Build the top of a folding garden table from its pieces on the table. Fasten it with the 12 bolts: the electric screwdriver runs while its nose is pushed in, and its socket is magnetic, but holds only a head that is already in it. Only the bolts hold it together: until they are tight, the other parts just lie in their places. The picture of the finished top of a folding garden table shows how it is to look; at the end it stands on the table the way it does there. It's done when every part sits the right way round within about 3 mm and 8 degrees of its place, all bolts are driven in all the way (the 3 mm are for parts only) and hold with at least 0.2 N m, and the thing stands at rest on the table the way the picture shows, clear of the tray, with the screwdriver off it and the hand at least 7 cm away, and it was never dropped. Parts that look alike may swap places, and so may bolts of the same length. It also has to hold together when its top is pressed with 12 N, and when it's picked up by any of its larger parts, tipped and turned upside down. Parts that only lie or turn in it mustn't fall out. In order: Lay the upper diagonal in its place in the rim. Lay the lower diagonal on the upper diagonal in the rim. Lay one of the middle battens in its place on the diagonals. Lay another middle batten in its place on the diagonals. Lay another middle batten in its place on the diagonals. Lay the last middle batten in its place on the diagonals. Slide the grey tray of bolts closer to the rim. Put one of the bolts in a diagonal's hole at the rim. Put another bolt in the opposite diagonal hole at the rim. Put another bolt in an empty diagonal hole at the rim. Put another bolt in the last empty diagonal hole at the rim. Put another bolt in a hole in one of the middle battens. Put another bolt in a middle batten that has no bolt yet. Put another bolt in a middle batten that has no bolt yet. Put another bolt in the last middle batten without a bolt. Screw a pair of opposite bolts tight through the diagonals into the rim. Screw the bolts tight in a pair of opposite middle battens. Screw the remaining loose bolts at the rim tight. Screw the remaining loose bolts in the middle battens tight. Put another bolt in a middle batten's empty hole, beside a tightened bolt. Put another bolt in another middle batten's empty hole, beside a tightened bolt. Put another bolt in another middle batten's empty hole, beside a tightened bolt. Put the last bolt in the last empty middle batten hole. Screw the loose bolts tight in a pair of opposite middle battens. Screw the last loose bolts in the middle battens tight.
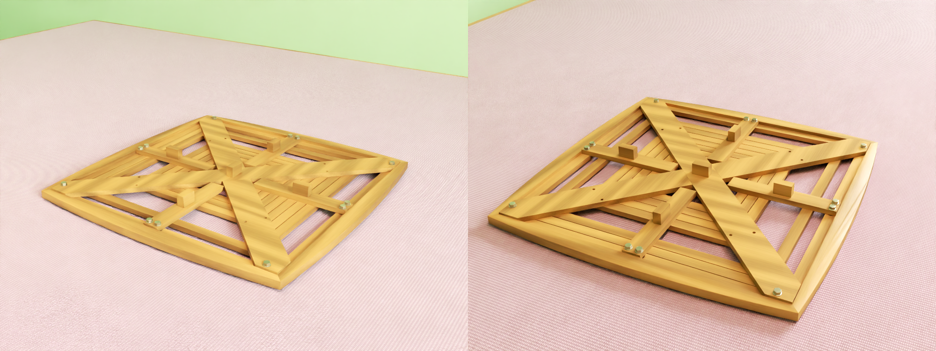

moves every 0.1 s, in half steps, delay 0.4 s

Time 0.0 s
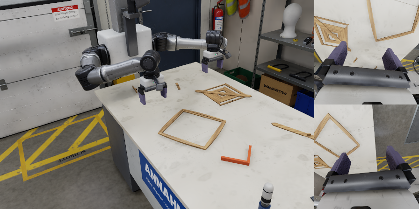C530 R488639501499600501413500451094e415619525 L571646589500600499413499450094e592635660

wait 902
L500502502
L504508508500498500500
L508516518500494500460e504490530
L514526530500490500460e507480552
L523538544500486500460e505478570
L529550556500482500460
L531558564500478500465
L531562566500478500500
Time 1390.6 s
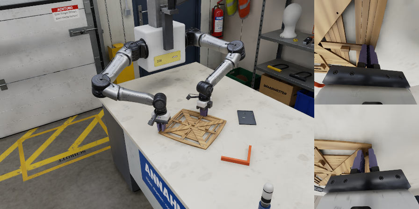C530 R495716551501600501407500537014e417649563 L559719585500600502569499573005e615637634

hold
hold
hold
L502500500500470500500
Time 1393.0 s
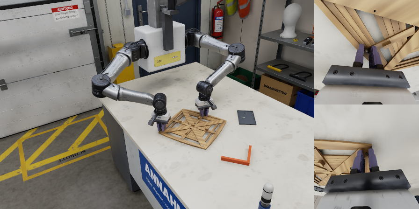C530 R495716551501600501407500537014e417649563 L561719585500600499406499466017e616642636

L500500500498388500500
L500502500500416500500e502508502
L500500500500464500500
hold
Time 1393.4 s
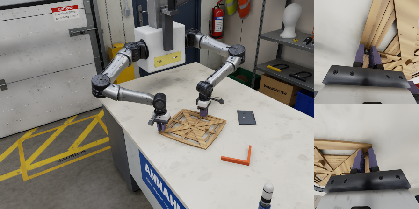C530 R495716551501600501407500537014e417649563 L561719586501600499464500407017e617644636

L500498500500500500500
hold
hold
hold
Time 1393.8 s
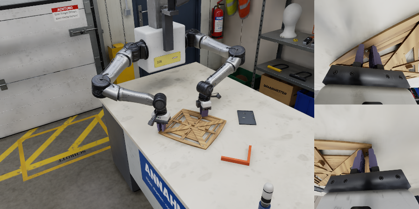C530 R495717551501600501407500537014e417650563 L561719586501600499522499402017e617646637

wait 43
R500500500500496500500 L500500500500504500500
R500500500500474500500 L500500500500526500500
R500500500500446502500 L500502500500552500500
R500502500500426502500 L500502500500566500500
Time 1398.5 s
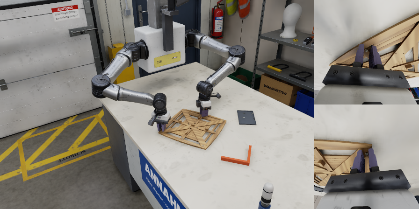C530 R495717551501600501407500537014e417649563 L561719586501600499522499402017e617645637

R500502500500416500500 L500500502500568500489e498490496
R500502500500414500500 L498500502500546500500
R500502498500414500500 L498500500
R500502498500412500500e504488496
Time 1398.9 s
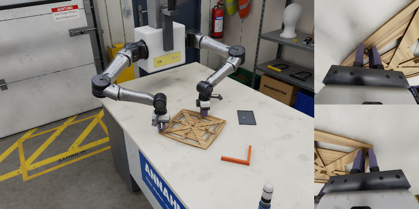C530 R495717551499600501400499501014e417649562 L561719586501600499488499401017e617645637

R500502500500412502503 L500500500500504500500
R500500500500420502500 L500500500500542500500
R500500500500430500492 L500502500500586500500e496490496
R500502500500458500500 L500502500500608500500
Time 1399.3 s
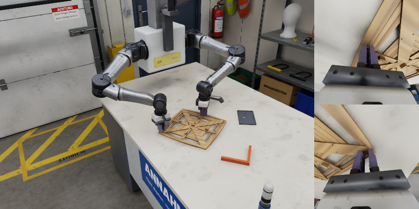C530 R494717551499600501416500446014e417648562 L561719586501600499468499405005e617644636

R500502500500486500500 L500502500500612500500
L500500500500612500500e498490496
L500500500500612500500
R500500500 L500500498500612500500e496490496
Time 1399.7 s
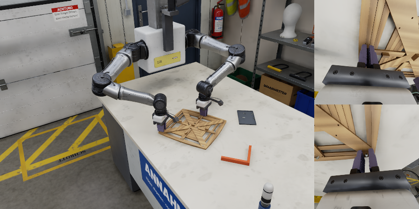C530 R494717550499600500458500409014e418646562 L561719585500600499431499427005e617643636

R500504500500504500500 L500500498500612500500
R500504500500542500500 L500500498500612500500
R500504500500588500500 L500500500500612500500e496490496
R500504500500608500500 L500500500500612500500
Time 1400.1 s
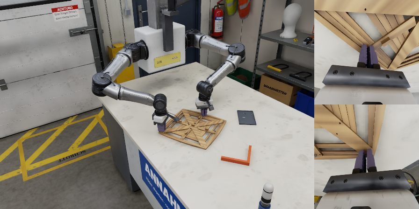C530 R494718550499600500460500408006e418646561 L561719585499600499400499504005e616641636

R500504500500614500500 L500500500500612500500
R500504500500614500500 L500500500500612500500e498492496
R500504500500614500500e494514502 L500500500498612500500
R498502500500614500500 L500500500498614500500
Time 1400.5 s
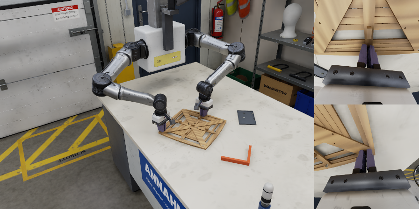C530 R494718550499600501425499434006e418646562 L560719584499600501438499578006e616640635

R500502500500614500500 L500500500500614500500
R500500500500612500500 L500502500500612500500e498494498
R500500500500612500500 L500500500500612500500
R500502500500612500500 L500500500500612500500
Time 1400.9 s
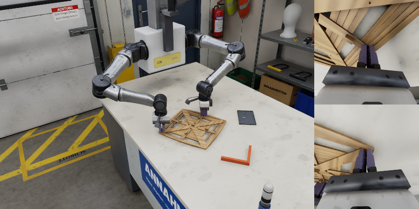C530 R495718551499600502401499514006e418650562 L559719585499600501518499598006e615638634

R500502500500612500500 L500500500500612500500e498494498
R500502500498612500500 L500500500500612500500
R502500498498612500500 L500500500500608500500
R502500500500614500500e498506502 L500500500500570500500
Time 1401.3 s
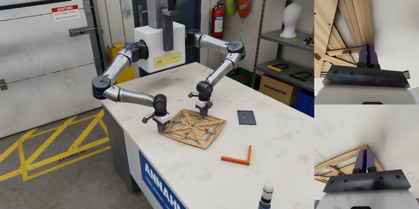C530 R495718551500600502446499584006e417652563 L559719585501600502586499551005e615637634

R502502500500614498500 L500500500500526500515
R500500500500612498500 L500500498500504500512
R500500500500612500500 L500498500
R500500500500612500500
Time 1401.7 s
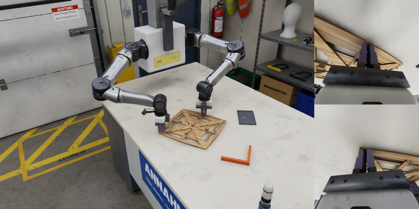C530 R496718550501600501528499596006e416654564 L559719586502600501596499473005e614636634

R500500500500612500500e500506500 L500500498500494500500
R500500500500612500500 L500500500500458500500e500496498
R500500500500612500500e500510502 L500498500500414500500
R500500500500614500500 L500498500500392500500
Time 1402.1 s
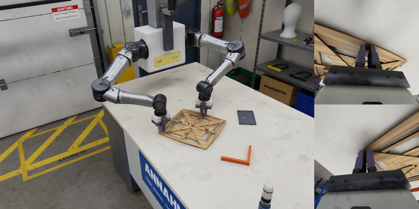C530 R496718549501600500591499541006e416656565 L560719586502600501595499469015e614636634

R500502498500614500500 L500500500500388500500
R500502500500612500500 L500502500500388500500
R500500500500606502500 L500500500500388500500e502504502
R498500500500570500500 L498502500500388500500
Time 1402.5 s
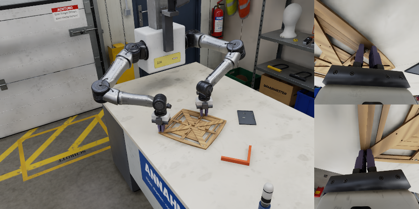C530 R495718549501600499591499458006e415659565 L559718586501600501599499512017e614635633

R498500500500526500511 L498500500500388500500
L500500500500386500500e502504502
R500498500 L500500500500388500500
R500496500 L500500498500388500500
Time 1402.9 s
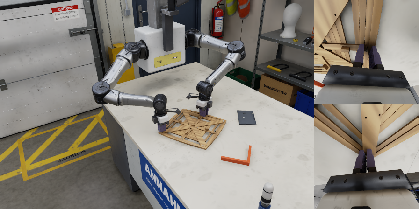C530 R495718549499600499533500406006e416661566 L559719585500600502556499583017e615637634

R500496500500494500500 L500500500500388500500e502506502
R500498500500456500500 L500500502500388500500
R500500498500412500500 L500500500500388500500e502504502
R500500500500392500500 L502502500500388500500
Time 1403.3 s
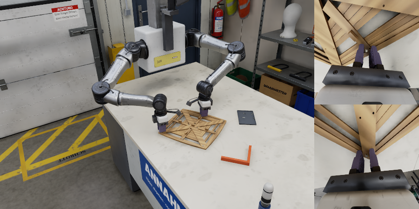C530 R494718549499600499528500404017e415661566 L559719584499600501474499597017e615638634

R500500500500388500500e502484494 L500500500500386500500
R500500500500388500500 L500500500500388500500e502506502
R500498500500388500500 L500500500500390500500
R500498500500388500500 L500500500500388500500e502506502
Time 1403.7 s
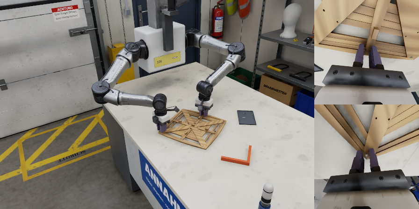C530 R495717549500600499574500433017e415660566 L560719584499600499406499534017e616640635

R500500500500388500500e502486496 L500500500500386500500
R500500500500386500500 L500500500500388500500
R500500500500386500500 L500500500500394500500
R500500500500388500500 L500500500500430500500
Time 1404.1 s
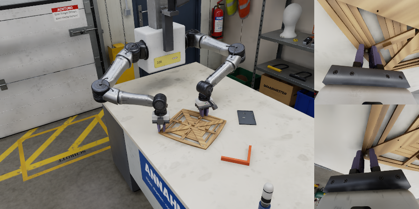C530 R495717549501600499600499502017e416658565 L561719585500600499408499461017e616642636

R500500500500388500500 L500500500500474500500
R500500500500388500500e504486496
R500500500500388500500
R500500500500388500500
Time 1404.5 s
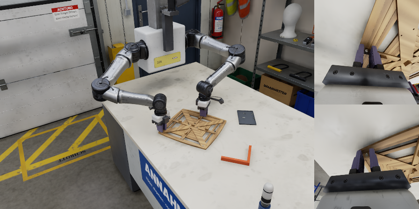C530 R496717550501600500564499577017e416655564 L561719586501600499464499407017e617644636

R500502500500388500500
R500500500500386500500
R500500500500388500500e504486496
R500500500500388500500
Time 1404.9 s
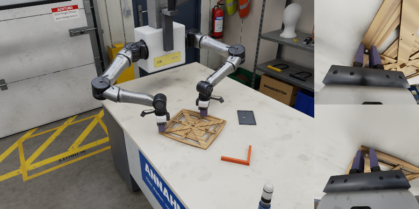C530 R496717551501600501484499599017e416653563 L561719586501600499469499405017e617644636

R500498500500386500500
R500500500500388500500
R500500500500388500500
R500500500500388502500e506486496
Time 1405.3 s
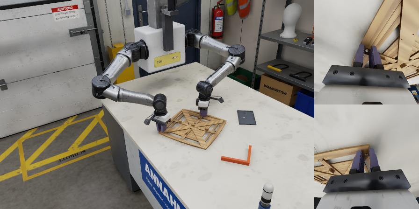C530 R495717551500600501415500552017e417651563 L561719586501600499468499405017e617644636

R500500500500388502500
R500500500500386500500
R500500500500392500500
R500500500500430500500
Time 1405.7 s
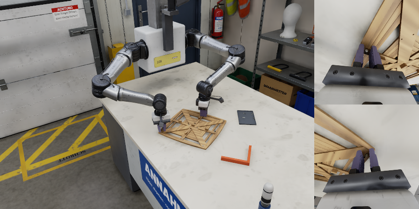C530 R494717551500600501405500469017e417649563 L561719586501600499468499405017e617644636

hold
R502500500500496500500
hold
hold
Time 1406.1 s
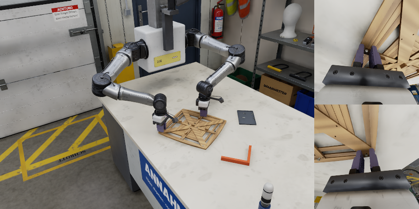C530 R494717550499600500456500410017e418647562 L561719586501600499468499405017e617644636

hold
hold
hold
hold
hold
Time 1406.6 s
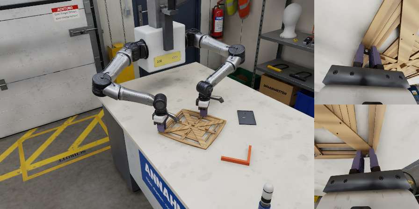C530 R494717550499600500460500408017e418647562 L561719586501600499468499405017e617644636

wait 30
L500500500500498500500
R498502500 L500500500500476500500
R498504500502500500489 L500500500500446500500
R500504500 L498500500500432500500e502504502
L498498500500432500489
L500498500500454500500
hold
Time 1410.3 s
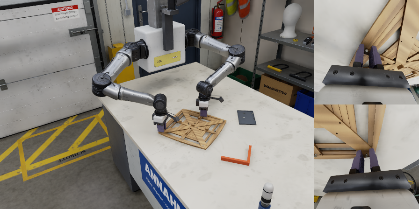C530 R494718550499600501460500408017e418647562 L561719586501600499488499401017e617645637

hold
R500500500500504500500
R500500500500538500497e500496500
R500500500500584500500 L500500500500502500500
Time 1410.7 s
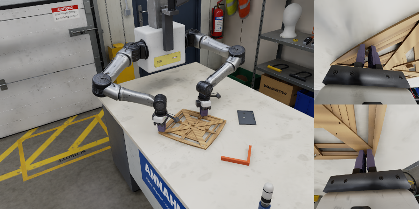C530 R494718550499600501460500408006e418647562 L560719586501600500522499402008e617645637

R500502500500608500500 L500502500500538500500
R498502500500612500506 L500502500500584500500
R498500500500612500500 L500502500500608500500e498488496
R498500500500612500500 L500500500500612500500
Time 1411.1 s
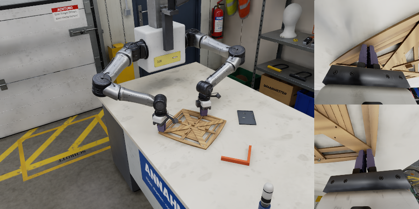C530 R494718550499600501442500418006e418647562 L560719586501600499522499402005e617645637

R500500500500612500500e500504500 L500500500500612500500
R500500500500612500500 L498500500500612500500e498488494
R500500500500612500500e498508502 L498500500500612500500
R498500500500614500500 L500500500500612500500
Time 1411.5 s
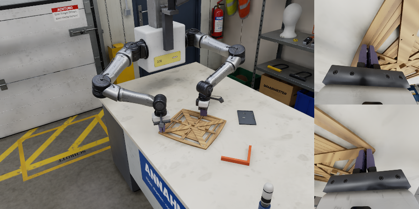C530 R495718551500600502400500490006e417649563 L561719586501600499460499408005e617644636

R500502498500612500500 L500500498500612500500
R500502500500612500500 L500500500500612500500
R500500500500612500500 L500500500500612500500e498492496
R500500500500612500500e498506502 L500500500500612500500
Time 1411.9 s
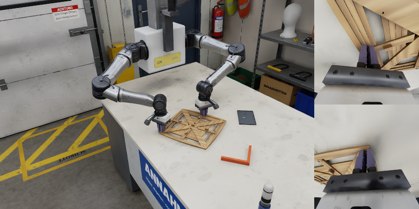C530 R495718551501600501427500569006e417651563 L561719585499600499404499470006e616641635

R500500500500614500500 L500500500500612500500
R500500498500614500500 L500500498500612500500
R500502500500612500500 L500502500500612500500
R500500500500612500500 L500500500500612500500
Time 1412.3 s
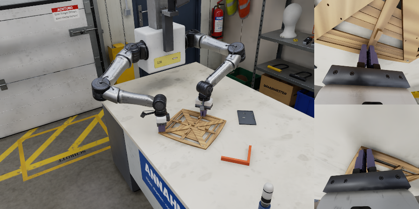C530 R496718550501600501515499599006e416655564 L560719584498600500421499561006e616639635

R500500500500612500500e500506502 L500500500500612500500e496490496
R500500500500612500500 L500500500500612500500
R500500500500612500500 L500500500498614500500
R500500500500612500500 L500500500498612500500e498492498
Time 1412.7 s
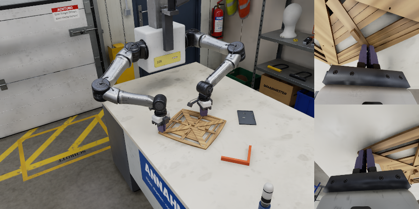C530 R496718549501600500579499562006e416656565 L559719584499600501484499599005e615639634

R500500500500614500500 L500500500500612500500
R500500500500614500500 L500500500500610500500
R500500500500612500500e500510500 L500500500500574500500
R500500500500608500500 L500500500500528500514e498494498
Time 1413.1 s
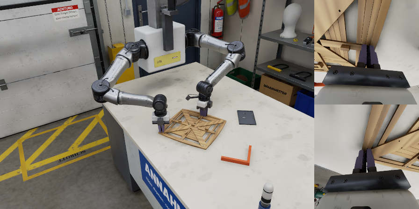C530 R495718549500600499598500481006e416658565 L559719585500600501564499577005e615638634

R500500500500574500500 L500498500500506500511
R500500500500530500500
hold
hold
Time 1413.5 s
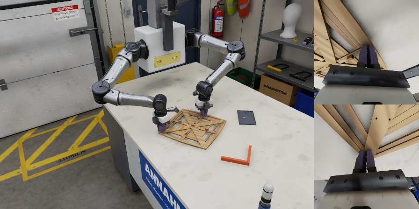C530 R494718549499600499550500413006e415661566 L559719586501600501597499523006e615637634

hold
R500500500500498500515
R500498500500498500511
L500500500500496500500
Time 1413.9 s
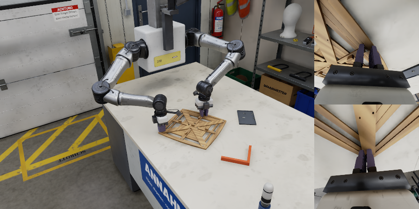C530 R494718549499600500528500404006e416661566 L559719586501600501598499522017e614636634

L500500500500462500500
R500498500500498500500 L500500500500418500500
R500500500500462500500 L500500500500394500500e500504500
R500500500500416500500 L500500500500388500500
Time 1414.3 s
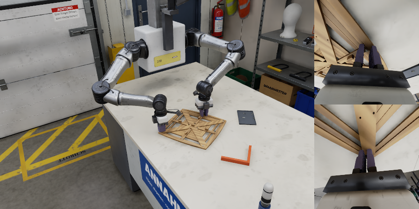C530 R494718549499600500529500404016e416661566 L559719586501600501597499523017e614636634

R500500500500394500500 L500498500500388500500
R500500500500388500500 L500500500500388500500e500502500
R500500500500388500500 L500502500500386500500
R500500500500388500500 L500500500500388500500
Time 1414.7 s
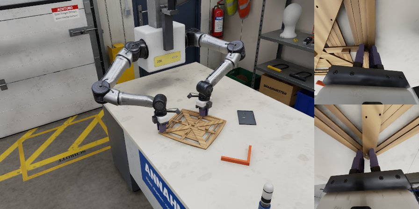C530 R494718549499600499548500412017e416660566 L559719585500600501566499575017e615637634

R500500500500388500500 L500500500500388500500e500506500
R500500500500388500500 L500500500502388500500
R500500500500386500500e502486494 L500500500500388500500
R500500500500388500500 L500500500500388500500e502504502
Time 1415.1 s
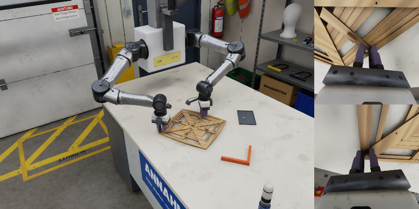C530 R495718549500600499598500478017e416658565 L559719584499600501486499599017e615638634

R500498500500388500500 L500500500500388500500
R500500500500386500500 L500498500500386500500
R500500500500388500500 L500500500500388500500e502506504
R500500502500388500500 L500500500500388500500
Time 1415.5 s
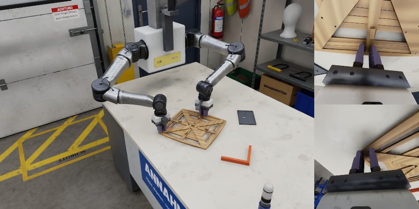C530 R496718549501600500580499560017e416656565 L560719584499600500416499555017e616640635

R502500500500388500500 L500502500500388500500e502506502
R500502500500388500500 L500502500500388500500
R500498500500388500500 L500498500500388500500
R500498500500388500500e502484496 L500498500500388500500e504508504
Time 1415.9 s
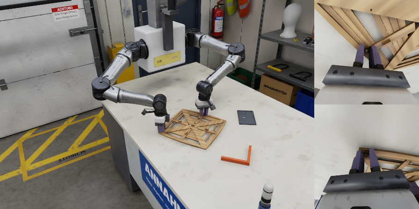C530 R496718550501600501507499600017e416653564 L561718585500600499404499472017e616641635

R500500500500388500500 L500500500500388500500
R500500498500386500500 L500500500498392500500e502508504
R500502500500388500500 L500500502500426500500
R500502500500388500500 L500500500500470500500
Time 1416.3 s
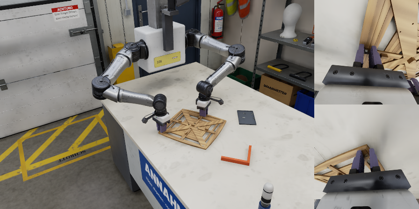C530 R495718551501600501429500571017e417652563 L561719586500600499458500409017e616643636

R500500500500388500500
R500498500500388500500
R500500500500388500500
R500500500500390500500
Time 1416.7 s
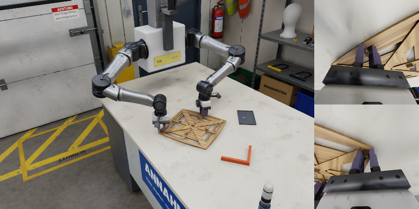C530 R494718551500600501400500492017e417649563 L560719586501600500522499402017e617645637

R500500500500426500500
R500500500500470502500
hold
hold
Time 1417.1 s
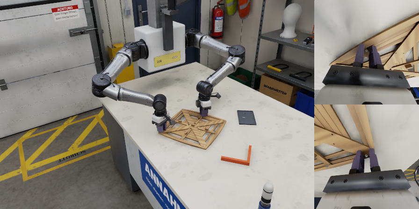C530 R494718550499600501440500420017e418648562 L560719586501600499522499403017e617645637

hold
hold
hold
hold
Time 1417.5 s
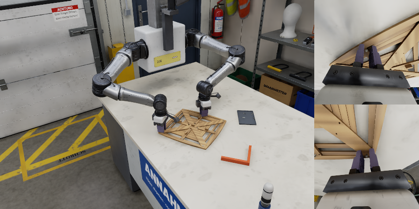C530 R494718550499600501461500408017e418647562 L560719586501600499522499402017e617645637

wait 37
R500500500500502498500 L500502502500498500500
R500500500500502498489 L498504502500498500483
R500500500 L498502500
hold
hold
hold
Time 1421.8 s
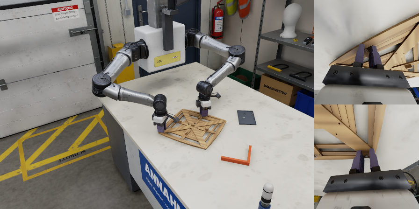C530 R494718550499600501460500409017e418647562 L560719586501600499523499403017e617645637

hold
hold
hold
R500500500500500500497
